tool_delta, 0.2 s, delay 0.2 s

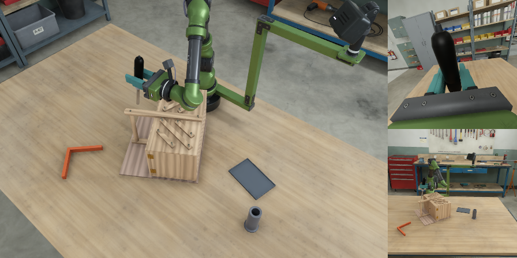R -197 659 799, -86 0 52, 52 1 86, 34. Camera 1745, 0 76 65, 100 0 0

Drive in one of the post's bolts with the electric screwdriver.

R500498504500498502466
